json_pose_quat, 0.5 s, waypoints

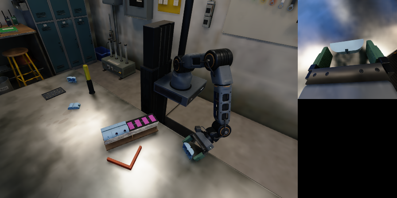R 361 -367 786, -39 -72 -57, -88 48 0, 94. Base. Camera 484 -862 1476, -50 60 -62, 76 65 2
{"arm": {"position": [0.361, -0.367, 0.786], "rotation": [0.399, 0.451, -0.762, 0.238], "gripper": 0.094}, "base": [0.000, 0.000, 0.000]}

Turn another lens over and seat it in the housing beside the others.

{"arm": {"position": [0.359, -0.368, 0.786], "gripper": 0.060}, "base": [0.000, 0.000, 0.001]}
